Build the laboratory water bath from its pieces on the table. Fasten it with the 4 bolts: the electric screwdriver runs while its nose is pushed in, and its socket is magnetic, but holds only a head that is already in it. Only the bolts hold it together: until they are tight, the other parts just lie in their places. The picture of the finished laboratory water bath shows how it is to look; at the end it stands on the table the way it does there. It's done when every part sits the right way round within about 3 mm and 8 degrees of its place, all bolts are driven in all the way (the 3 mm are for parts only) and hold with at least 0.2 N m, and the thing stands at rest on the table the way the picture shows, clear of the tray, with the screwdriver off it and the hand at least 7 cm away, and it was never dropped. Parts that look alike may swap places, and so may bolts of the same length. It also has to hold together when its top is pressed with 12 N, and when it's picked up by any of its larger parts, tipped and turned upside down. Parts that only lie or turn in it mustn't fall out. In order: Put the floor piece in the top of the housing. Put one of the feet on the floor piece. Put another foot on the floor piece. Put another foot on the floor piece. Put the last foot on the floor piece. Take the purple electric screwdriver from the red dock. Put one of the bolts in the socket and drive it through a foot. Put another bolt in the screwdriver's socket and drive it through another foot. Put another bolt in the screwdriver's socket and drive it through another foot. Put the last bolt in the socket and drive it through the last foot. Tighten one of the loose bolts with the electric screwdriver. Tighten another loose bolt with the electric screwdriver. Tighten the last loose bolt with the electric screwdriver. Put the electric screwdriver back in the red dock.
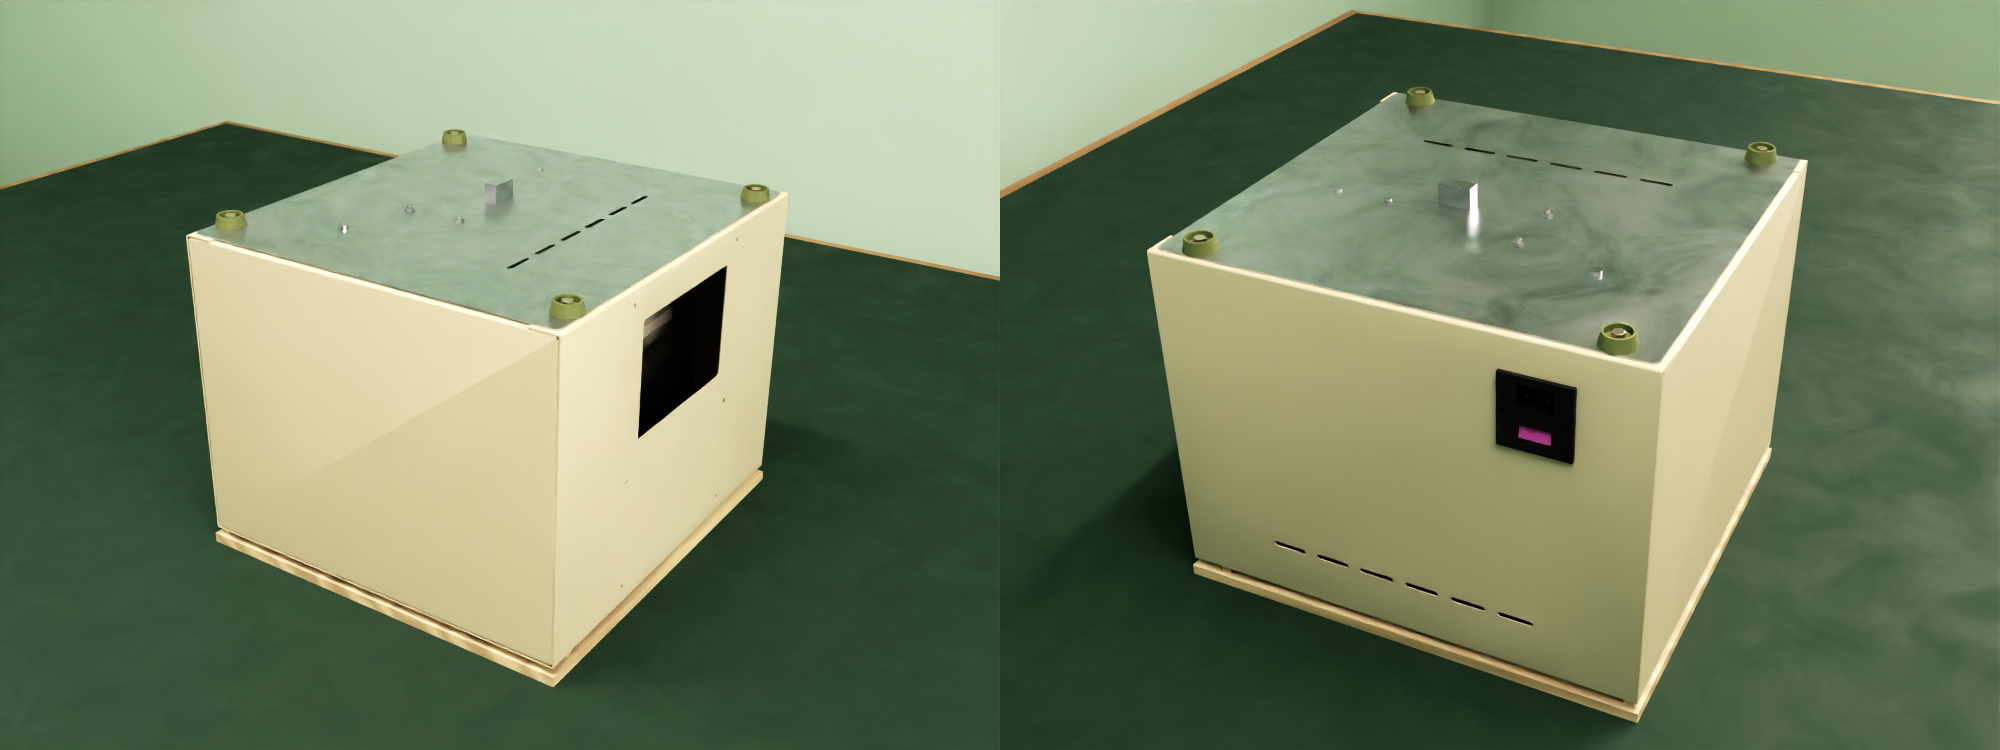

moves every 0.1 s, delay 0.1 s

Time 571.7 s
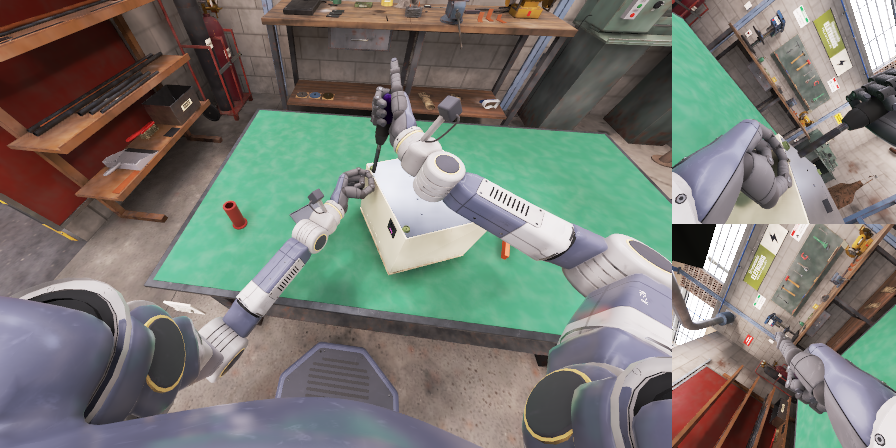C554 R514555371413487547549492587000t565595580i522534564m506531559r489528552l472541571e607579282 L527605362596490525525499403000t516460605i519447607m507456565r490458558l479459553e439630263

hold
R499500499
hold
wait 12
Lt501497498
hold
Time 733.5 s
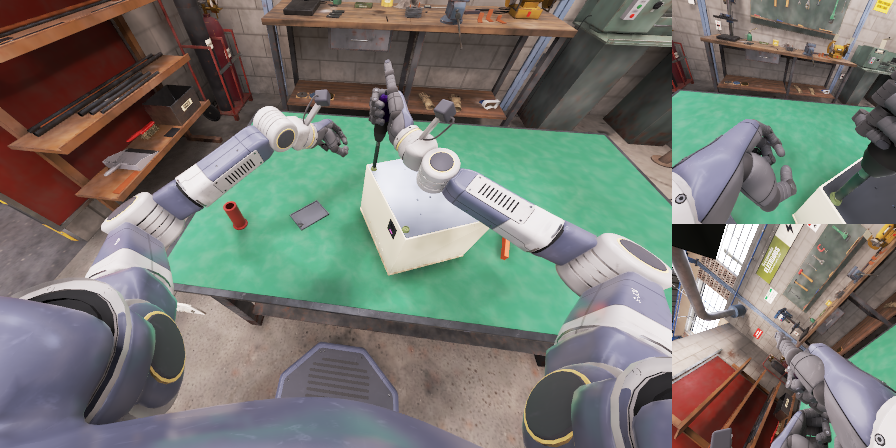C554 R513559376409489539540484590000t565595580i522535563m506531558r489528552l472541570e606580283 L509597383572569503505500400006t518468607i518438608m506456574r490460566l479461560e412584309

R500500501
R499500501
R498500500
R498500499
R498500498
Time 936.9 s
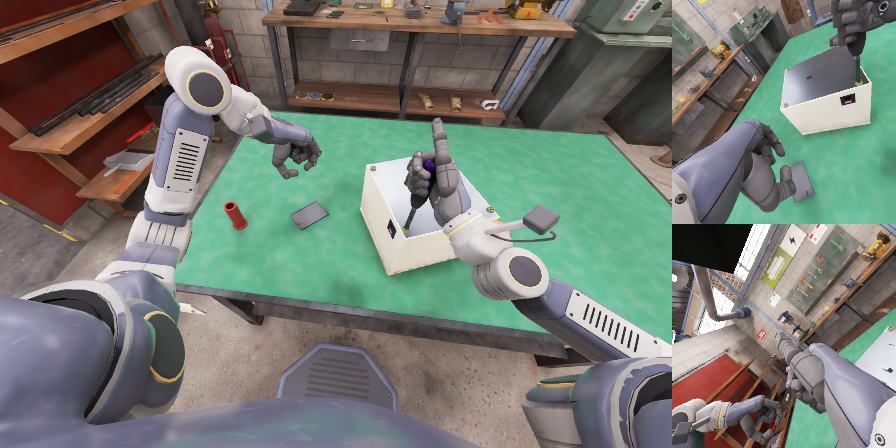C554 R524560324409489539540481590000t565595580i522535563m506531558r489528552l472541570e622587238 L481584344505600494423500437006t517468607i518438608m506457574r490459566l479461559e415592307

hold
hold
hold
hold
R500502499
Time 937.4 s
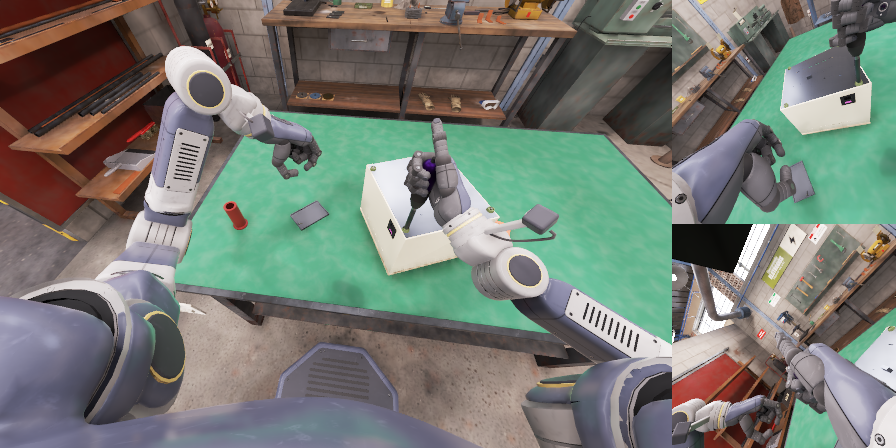C554 R524560324409490539540482590000t565595580i522535563m506531558r489528552l472541570e622587238 L481584344505600494423500437006t517468607i518438608m506457574r490459566l479461559e415592307

hold
hold
hold
R500502500
hold
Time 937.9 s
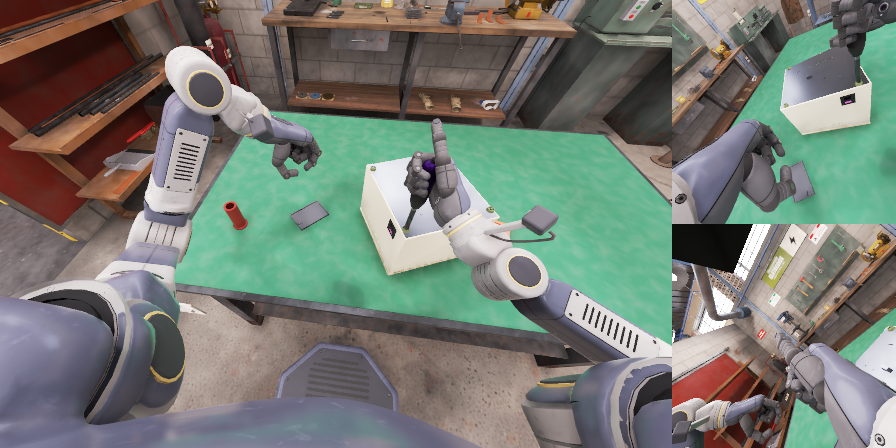C554 R524560324408490539540481590000t565595580i522535563m506531558r489528552l472541570e622587238 L481584344505600494423500437006t517468607i518438608m506457574r490459566l479461559e415592307

hold
R500502500
hold
hold
hold
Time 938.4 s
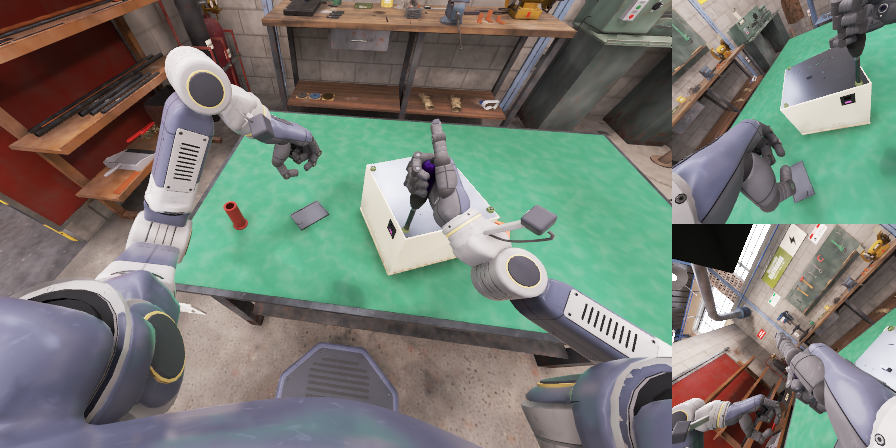C554 R524561324408490539540481590000t565595580i522535563m506531558r489528552l472541570e621587238 L481584344505600494423500437006t517468607i518438608m506457574r490459566l479461559e415592307

hold
R500502499
hold
R500502500
hold
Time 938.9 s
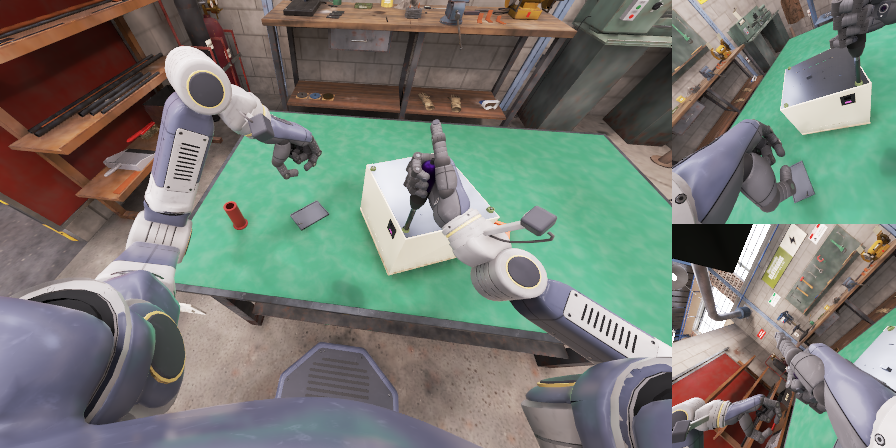C554 R524561324408490539540481590000t565595580i522535563m506531558r489528552l472541570e621587238 L481584344505600494423500437006t517468607i518438608m506457574r490459566l479461559e415592307

hold
hold
hold
hold
hold
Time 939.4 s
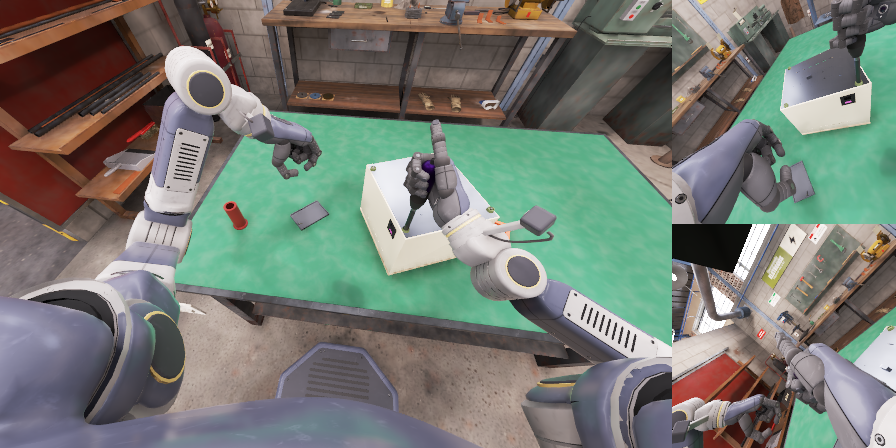C554 R524561324408490539540482590000t565595580i522535563m506531558r489528552l472541570e621588238 L481584344505600494423500437006t517468607i518438608m506457574r490459566l479461559e415592307

R501500500
R501498500
R500498499
R500498499
hold
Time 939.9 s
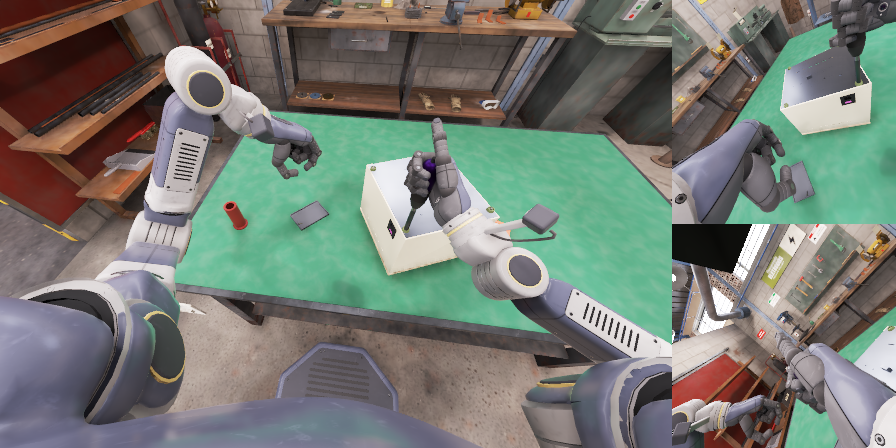C554 R524560324409489539540482590000t565595580i522535563m506531558r489528552l472541570e622587238 L481584344505600494423500437006t517468607i518438608m506457574r490459566l479461559e415592307

hold
hold
hold
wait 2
R500498499
R500496499
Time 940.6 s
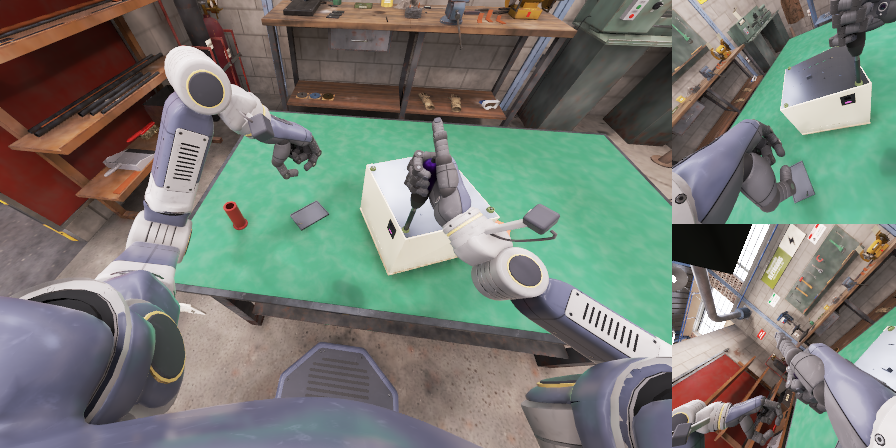C554 R524560324409489539541482590000t565595580i522535563m506531558r489528552l472541570e621587238 L481584344505600494423500437006t517468607i518438608m506457574r490459566l479461559e415592307

R499493499
R499491498
R499491498
R500491498
R500491499e505483507
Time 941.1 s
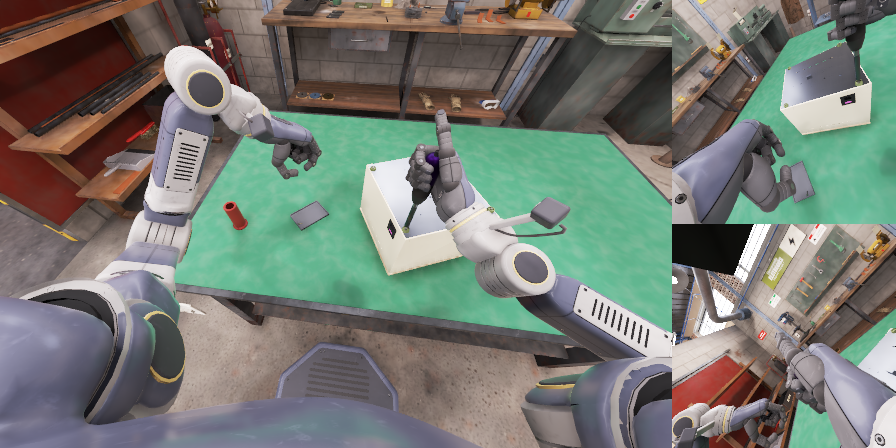C554 R524556324409488539541482590000t565595580i522535563m506531558r489528552l472541570e623584240 L481584344505600494423500437006t517468607i518438608m506457574r490459566l479461559e415592307

R499491499e506481508
R499493499
hold
hold
hold
hold
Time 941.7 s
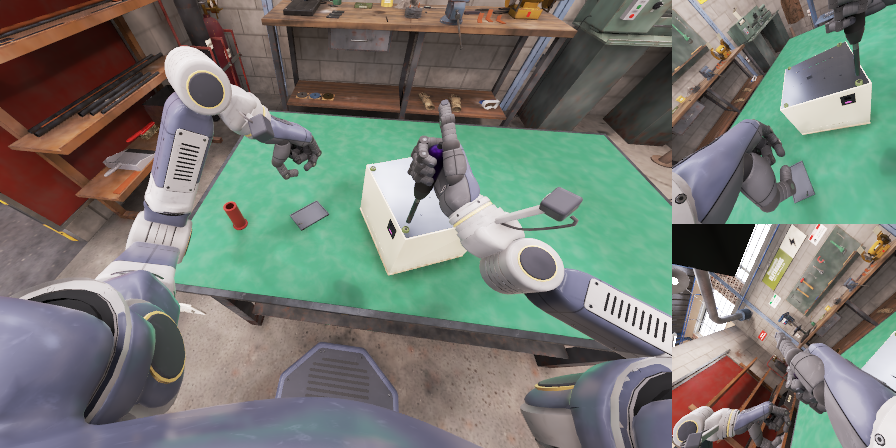C554 R524553324409488539541482590000t565595580i522535563m506531558r489528552l472541570e625578242 L481584343505600494423500437006t517468607i518438608m506457574r490459566l479461559e415592306

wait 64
R500498501 L499499500500501500500
R500495507e502488511 L498498502501502500500e496496500
R499492515500501500500e503478521 L496505505501504500500e490496496
R499490525500502501500e500477528 L492522508501507501500
R499490533500502501500 L490538510501509501500
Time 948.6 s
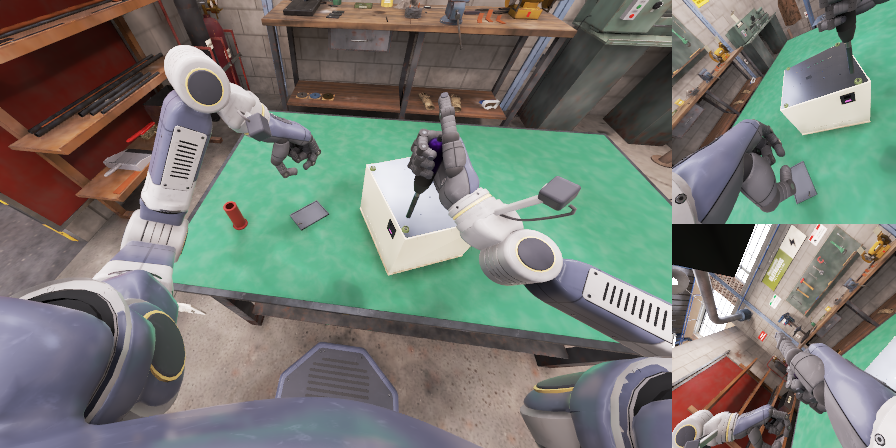C554 R524551330409488540541482589000t565595580i522535563m506531558r489528552l472541570e625571250 L480586346504600494420500440006t517468607i518438608m506457574r490459566l479461559e412592304

R500492540499502501500 L490547511502509500500e497527479
R501495543499502501500 L490549512502509500500
R501497544500502501500 L490547512502508501500
R501498544500503501500 L491547511502508501500
R501500542499503502500 L490548511502509501500
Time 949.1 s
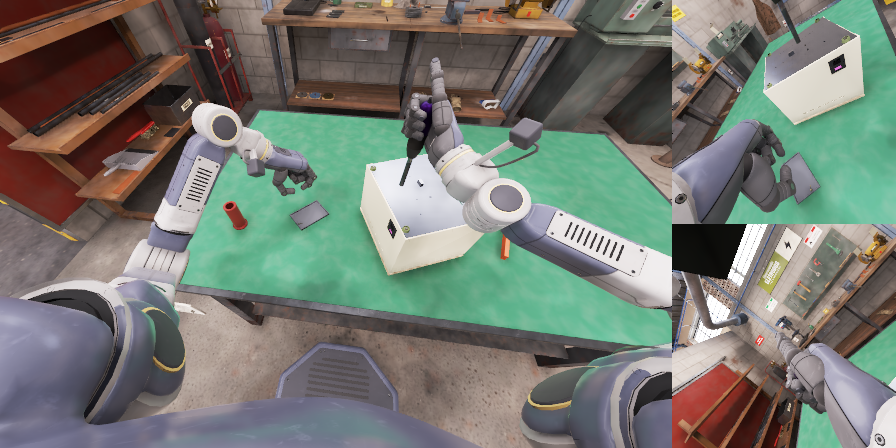C554 R525548350411486542544484588000t565595580i522535563m506531558r489528552l472541570e621569263 L475609352502600496412500453006t517468607i518438608m506457574r490459566l479461559e412603295

R500503538 L490548510502509501500
R500508531500502501500 L491546510502508500500
R501511522500503501500 L493543508502507500500
R501511511 L495537506502505501500
R501509503 L497530503502504501500
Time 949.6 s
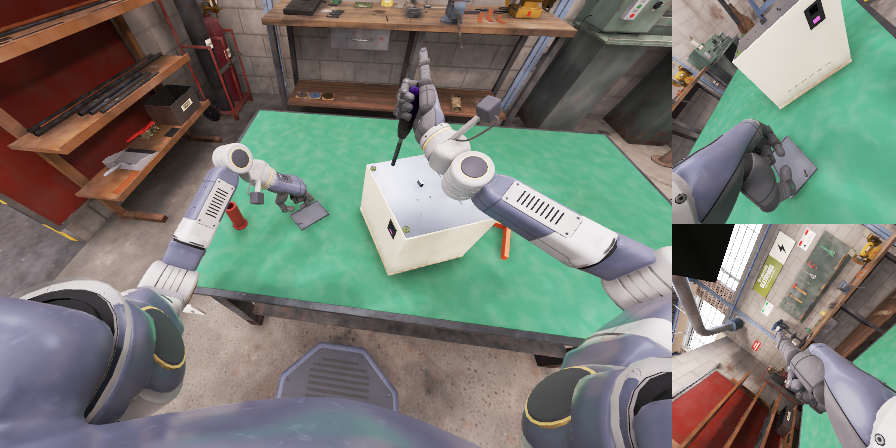C554 R525551370413483546548486586000t565595580i522535563m506531558r489528552l472541570e614576274 L470635358501600499405501468006t517468607i518438608m506457574r490459566l479461559e415611288

R500505499 L499521500
L500513499
L500506500
L500501500500500500500
hold
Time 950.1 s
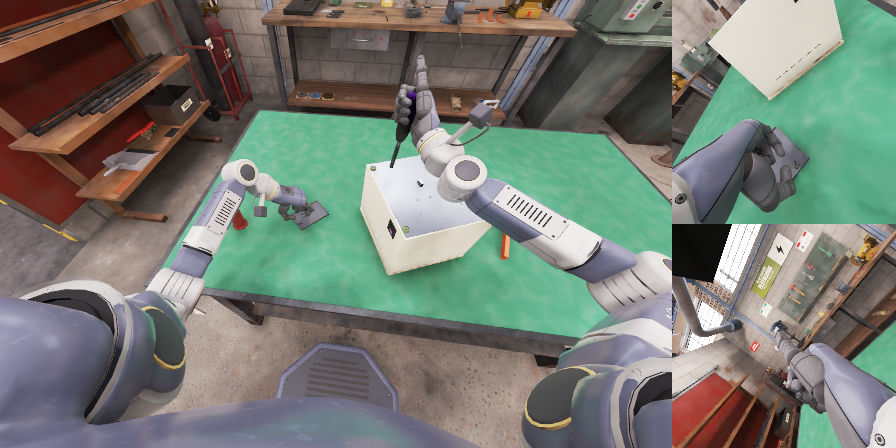C554 R526554371413483547549486586000t565595580i522535563m506531558r489528552l472541570e613579274 L470646359500600500404500471006t517468607i518438608m506457574r490459566l479461559e417614286

hold
hold
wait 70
L499500498t500495500i500505500
L499505497t501498499i500502499
L498509497t501496498i501504498m500500497r500500497l500499498
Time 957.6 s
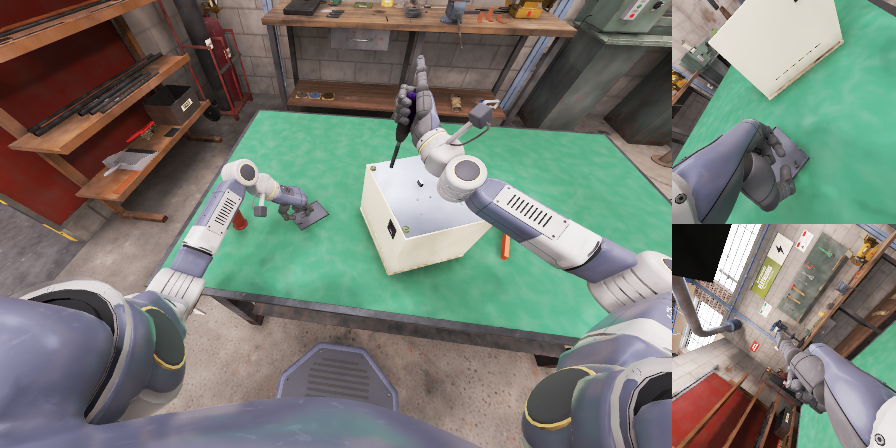C554 R526554371413483547549486586000t565595580i522535563m506531558r489528552l472541570e613579274 L469646359500600500404500471002t517466607i518440608m506457574r490459566l479461559e417614286

L498509497500501500500t501496498i501504498l501500497
L499507498t500496498m500500497r500500497l501500497
L499504499m500500497r500500497l501500498
Lt500498499i500502499m500500497r500500497l500500498
Lt500498500i500502500m500500497r500500497l500500498
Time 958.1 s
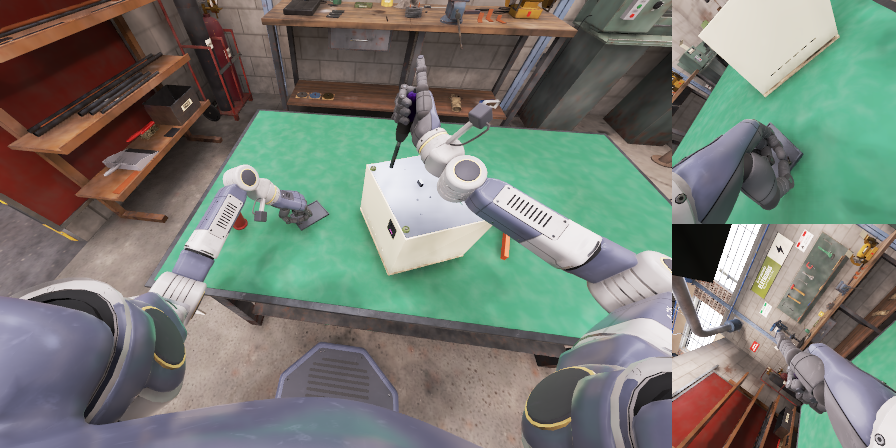C554 R526554371413483547549486586000t565595580i522535563m506531558r489528552l472541570e613579274 L469650358500600500404500472000t518461604i519445606m506457569r490459562l479461556e417615284

Lt500498500i500502500m500500497r500500497l500500498
Lt500498500i500502500m500500497l500499498
Lt500497500i500502500m500500497r500499497l500499498
L501500499i500502500m500499498
L501503499i500503499m500499498l500499499
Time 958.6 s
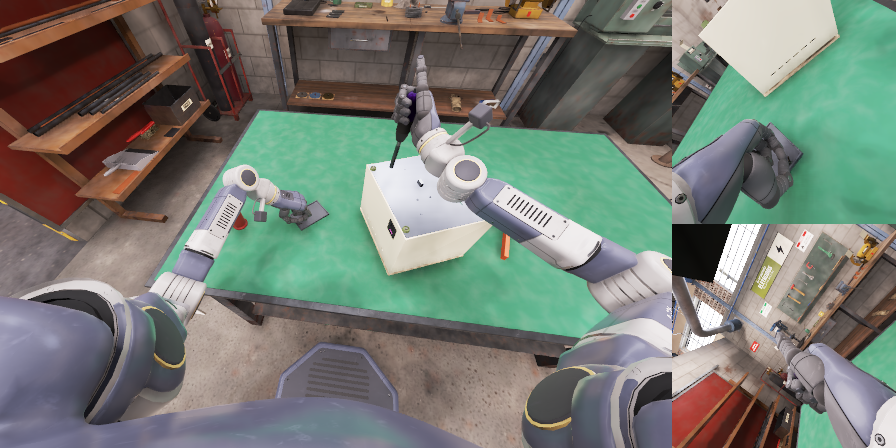C554 R526554371413483547549486586000t565595580i522535563m506531558r489528552l472541570e613579274 L469650358500600500404500472000t518459604i519447606m506457564r490459557l479460552e417615284

L501505498t500497499m500499499r500499499l500499499
L501505499m500499499l500499499
L500505499r499499499l500499499
L500504499i501503499r499499499
L500503499
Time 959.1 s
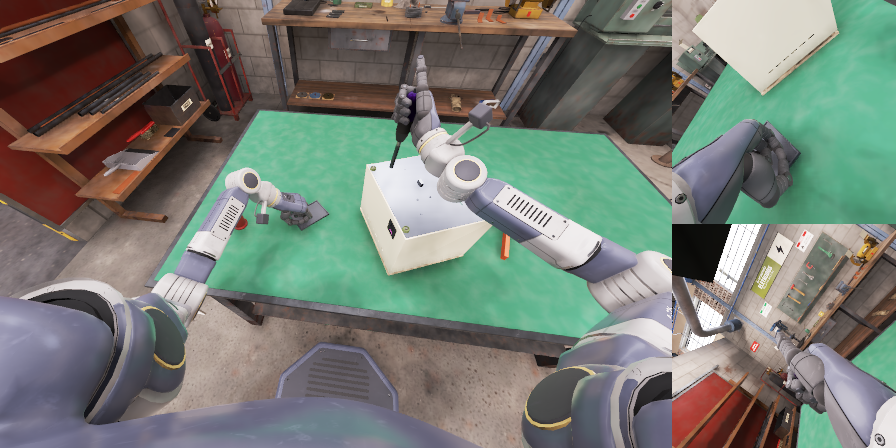C554 R526554371413483547549486586000t565595580i522535563m506531558r489528552l472541570e613579274 L469653358500600500404500472000t518458605i519447606m506455563r490458556l478458551e418616283

hold
L500499499t500497499
hold
hold
Li500503499
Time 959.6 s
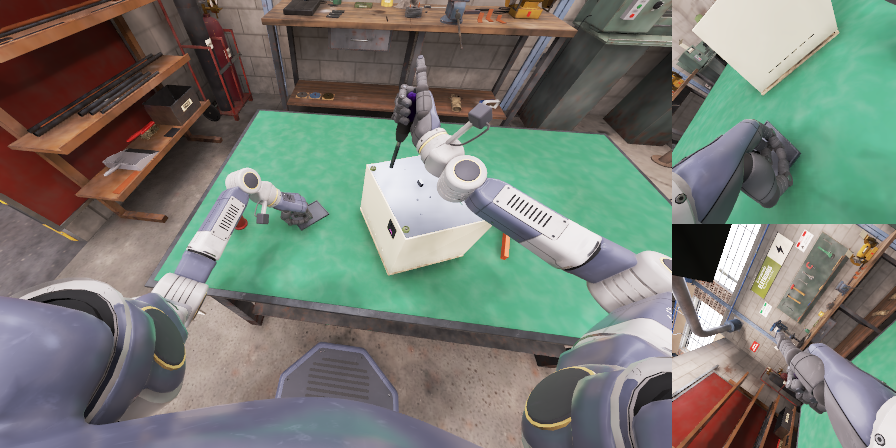C554 R526554371413483547549486586000t565595580i522535563m506531558r489528552l472541570e613579274 L469653359500600500404500472000t518458605i520447607m506455563r490457556l478458551e418616284

hold
hold
Lt500496498i500504498
Lt501496498
hold
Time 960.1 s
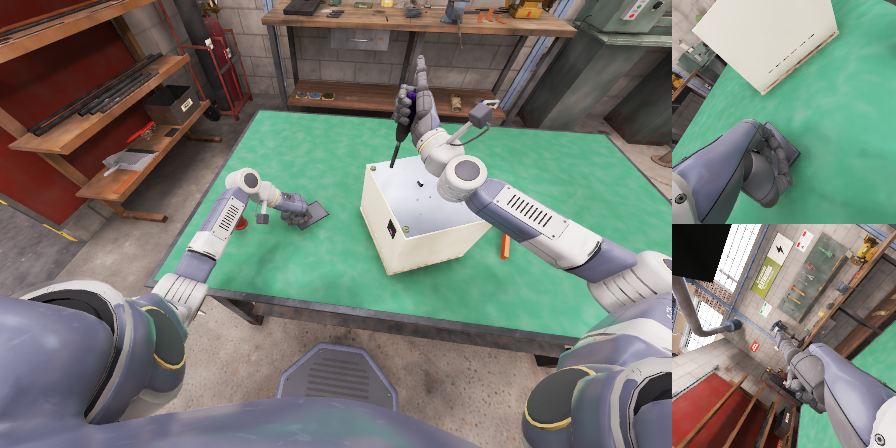C554 R526554371413483547549486586000t565595580i522535563m506531558r489528552l472541570e613579274 L469653358500600500404500472000t517458605i519447607m506455563r490457556l478458551e418616283

L501501499501499500500
L502501499501498500500
L503501500500497500500
L504501501500495500500
L504501501500491500500
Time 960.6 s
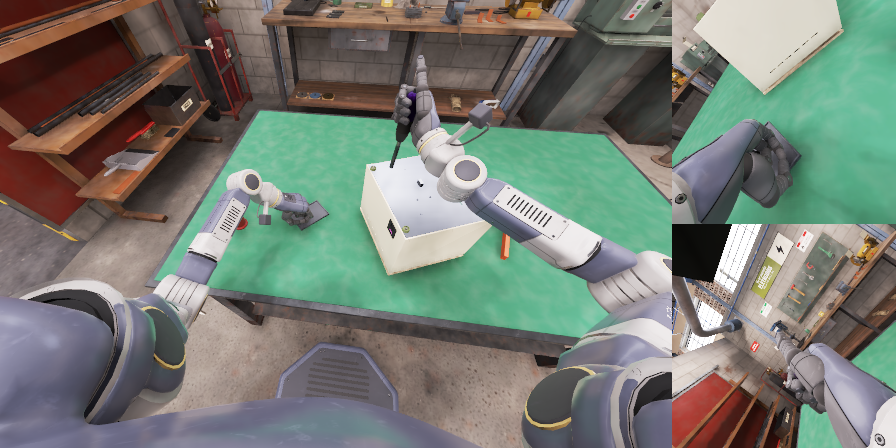C554 R526554371413483547549486586000t565595580i522535563m506531558r489528552l472541570e613579274 L470653359500600500405501469000t518458605i519448606m506455563r490457556l478458551e418616283

L503501500500487500500
L503501500500485500500
L503501500500483500500
L503501501500482500500
L502501502500482500500
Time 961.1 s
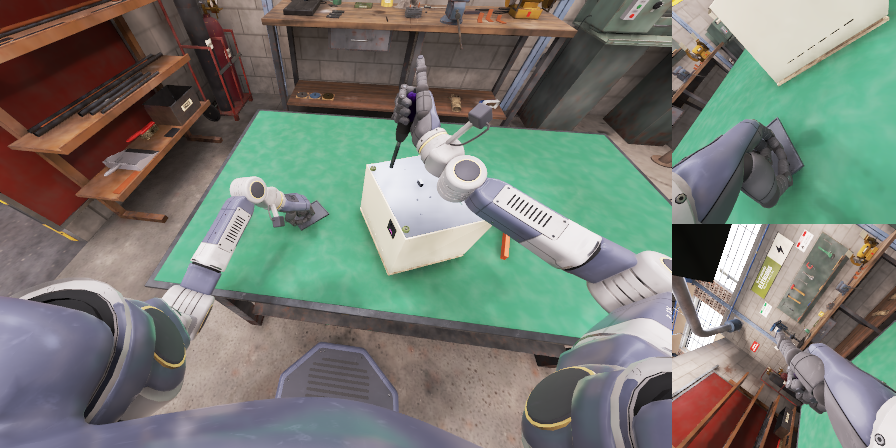C554 R526554371413483547549486586000t565595580i522535563m506531558r489528552l472541570e613579274 L472653360500600500417500445000t518459605i519448606m506455563r490457556l478458551e421620279

L502501502500482500500
L503501501500482500500
L503501501501482500500
L502501501500481500500
L502501501500481500500
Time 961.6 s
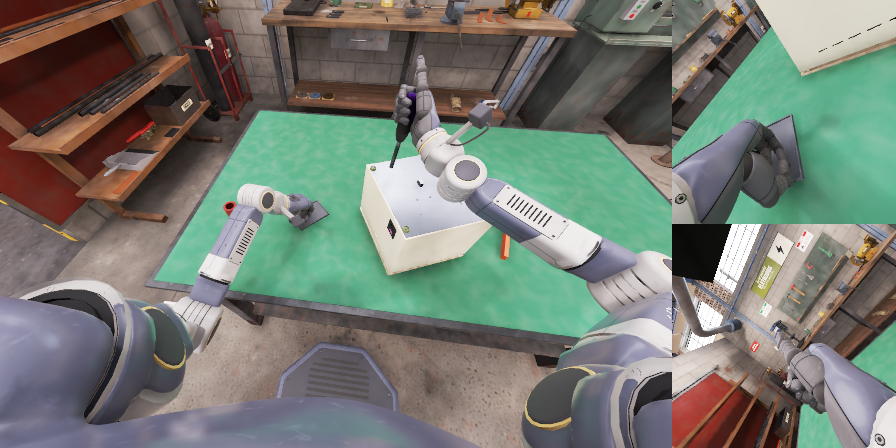C554 R526554371413483547549486586000t565595580i522535563m506531558r489528552l472541570e613579274 L473653361500600500440501420000t518459605i519448606m506455563r490457556l478458551e425624274

L502501502500482500500
L502501502500482500500e505502500
L502501502500482501500
L502501502500482501500
L501501502500482500500
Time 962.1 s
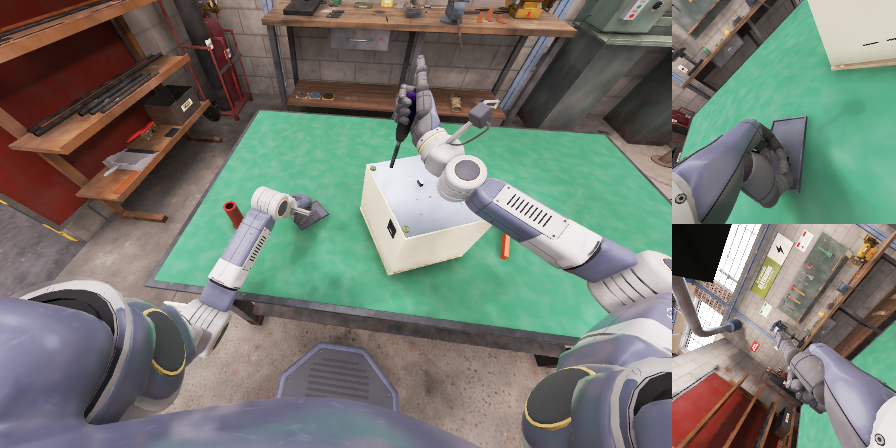C554 R526554371413483547549486586000t565595580i522535563m506531558r489528552l472541570e613579274 L474653362500600500470500405000t518459605i519448606m506455563r490457556l478458551e429625272

L501501502500482500500
L500501502500482500500
L500501503501482500500
L500501502500483500500
L500501501500485501500
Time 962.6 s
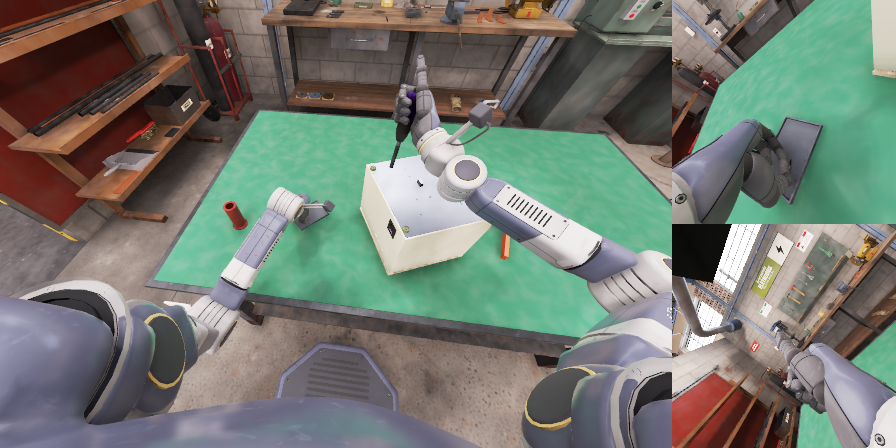C554 R526554371413483547549486586000t565595580i522535563m506531558r489528552l472541570e613579274 L474653364500600500503500400000t518459605i519448606m506455563r490457556l478458551e433626274

L500499502500488501500
L500499501500492500500
L499499500501494500500
hold
hold
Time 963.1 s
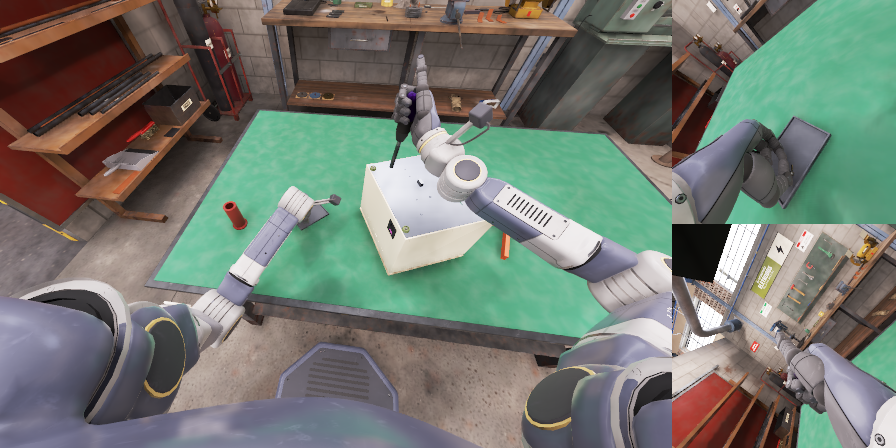C554 R526554371413483547549486586000t565595580i522535563m506531558r489528552l472541570e613579274 L474653365499600500520501402000t518459605i519448607m506455563r490457556l478458551e435625277

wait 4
L500498499
L500496499
L500493499t500497499i500502499m500500501r500500501l500500501
L500490499t500499500i500501500m500501505r500501502l501502503
L500488499t500508502i499492501m500501509r500502506l501502507
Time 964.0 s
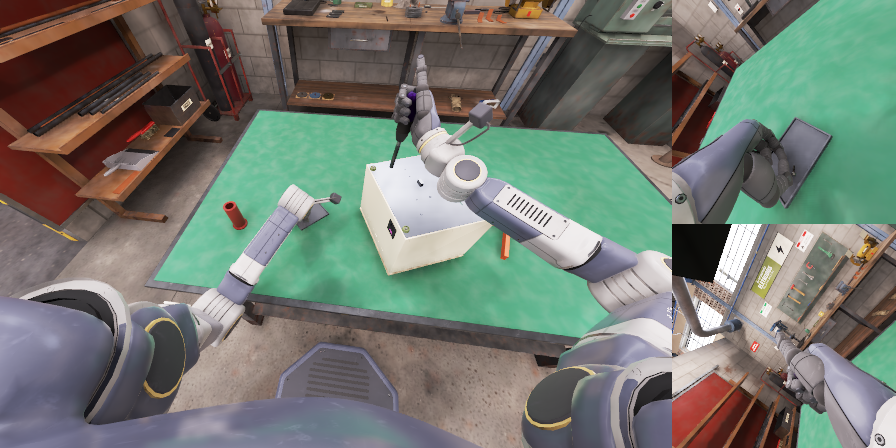C554 R526554371413483547549486586000t565595580i522535563m506531558r489528552l472541570e613579274 L474651365499600500520501402000t518459605i519447607m506455563r490457556l478458551e435625278

L499486499t500510503i499491501m500501509r500502509l501502507
L499489499t500509501
Lt500504499l500501502
Lm500500502l500500501
Ll500500501
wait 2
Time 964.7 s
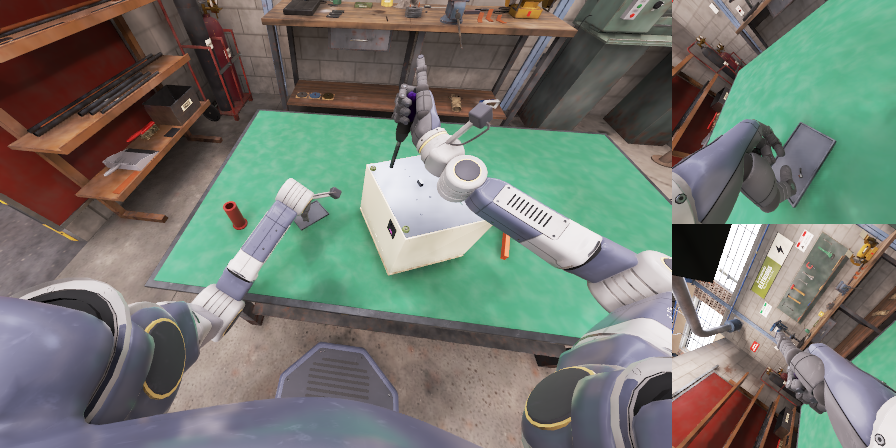C554 R526554371413483547549486586000t565595580i522535563m506531558r489528552l472541570e613579274 L474647365499600500520501402006t518468606i518438608m506457574r490460566l479461560e435624280

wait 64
L500498499500502500500
L500496499500505499500
L500494498500509499500e493498501
L499493498499512499500
L499491499500515499500
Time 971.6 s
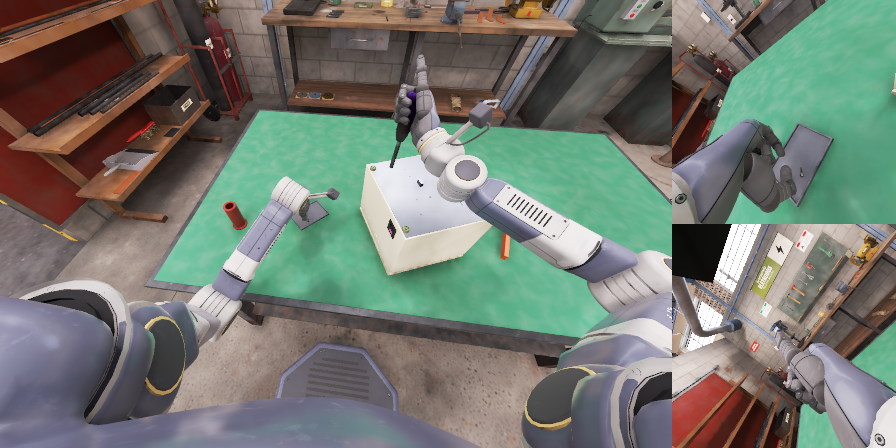C554 R526554371413483547549486586000t565595580i522535563m506531558r489528552l472541570e613579274 L474645364500600500510500401006t518468606i518438608m506457574r490460566l479461560e434624279

L499491498500517499500
L500492498500517499500
L500492498500518499500
L500494498500518499500
L500495498499517499500
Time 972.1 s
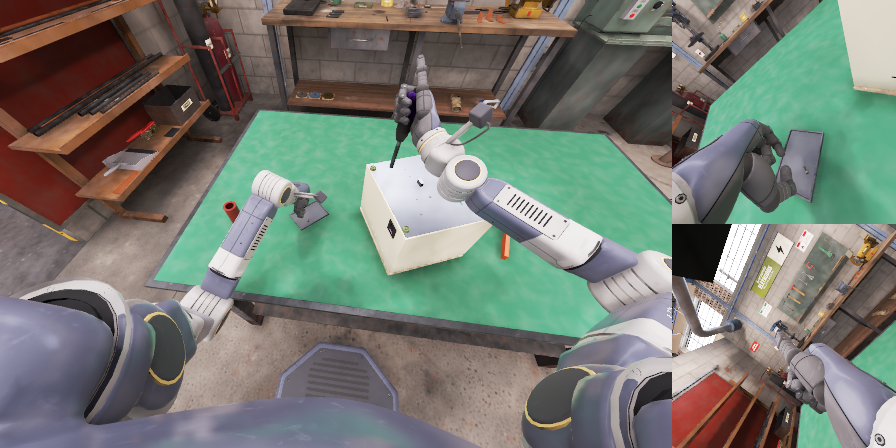C554 R526554371413483547549486586000t565595580i522535563m506531558r489528552l472541570e613579274 L475641364501600499478500402006t518468606i518438608m506457574r490460566l479461560e430623279

L500496498499517499500
L500496498500518499500
L500498497500518499500
L500499497499517499500i500499500
L500499498499517499500e490491508
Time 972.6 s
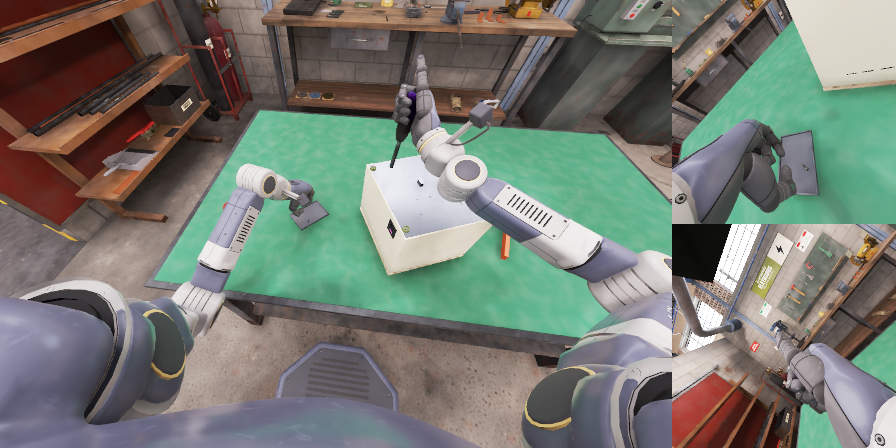C554 R526554371413483547549486586000t565595580i522535563m506531558r489528552l472541570e613579274 L475639363502600498447499415006t518468606i518438608m506457574r490460566l479461560e426621281

L500501499499518499500
L499502499499518499500
L500502499499518499500
L500502498499518499500
L500503498499517499500
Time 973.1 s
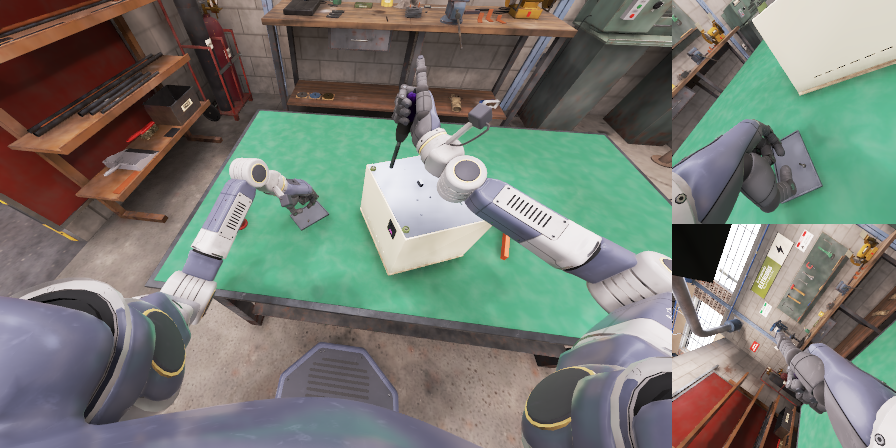C554 R526554371413483547549486586000t565595580i522535563m506531558r489528552l472541570e613579274 L475641363503600495422499438007t518468606i518437608m506457574r490460566l479461560e422617285

L500505498499517499500
L500505498500518499500
L500506497499518499500
L500507498499517499500
L500508498499515499500
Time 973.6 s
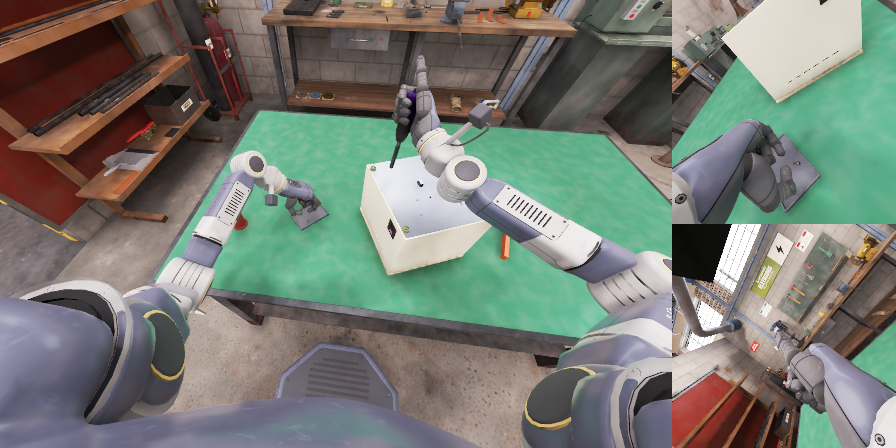C554 R526554371413483547549486586000t565595580i522535563m506531558r489528552l472541570e613579274 L475644362502600492405500467007t518468606i518437608m506457574r490460566l479461560e421613291

L501507498499513500500
L501505498500510500500
L500503499500507500500
L500501499500504500500
hold
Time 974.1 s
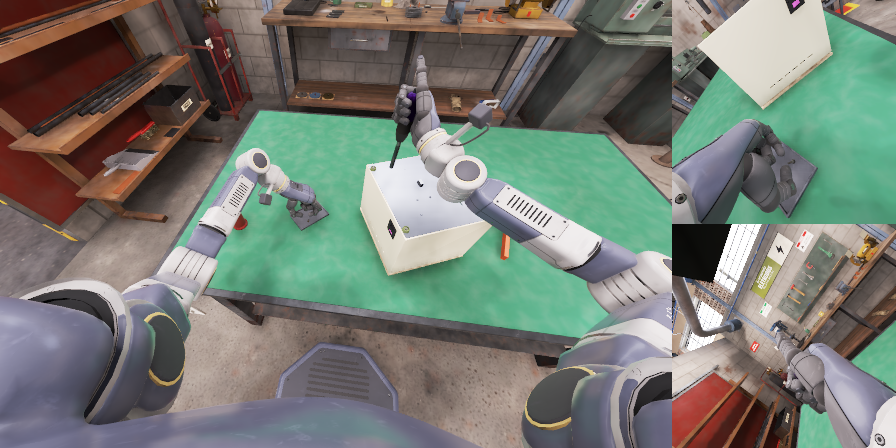C554 R526554371413483547549486586000t565595580i522535563m506531558r489528552l472541570e613579274 L475647362501600491401500487007t518468606i518437608m506457574r490460566l479461560e422609295

hold
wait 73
L500501499500499500500t500501500
L502504499500497500500
L503507499500495500500
L504508500500494499500
